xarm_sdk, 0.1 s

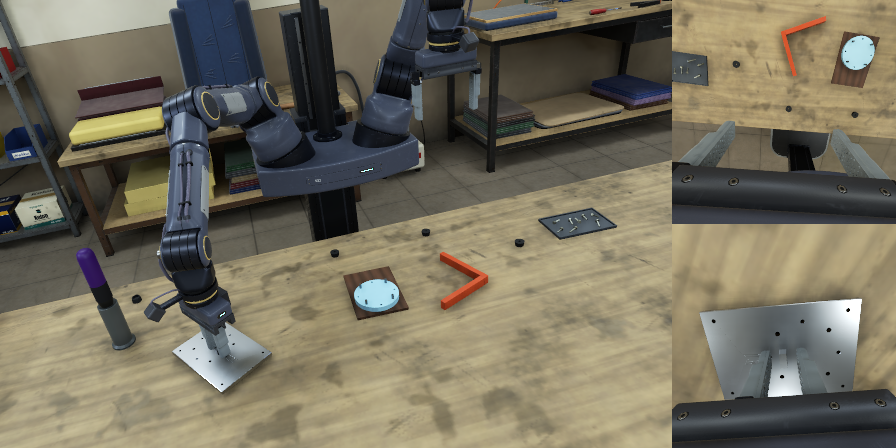R 627 -384 27, 0 1 -100, -83 -56 -1, 28. L 455 171 350, 0 0 -100, 0 -100 0, 110. Base. Camera 1398 -246 688, -85 14 -50, 23 97 -12
right.set_servo_cartesian([627.3, -383.7, 26.5, -179.6, 0.3, -55.7])
right.set_gripper_position(220)
left.set_servo_cartesian([454.8, 171.3, 349.8, -179.9, 0.2, 0.0])
left.set_gripper_position(850)
base.move(0.0, 0.0, 0.0)

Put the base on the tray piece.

right.set_servo_cartesian([627.2, -383.3, 26.1, -179.5, 0.2, -55.6])
right.set_gripper_position(3)
left.set_servo_cartesian([454.9, 171.2, 349.7, -179.9, 0.2, 0.0])
base.move(0.1, 0.0, 0.0)
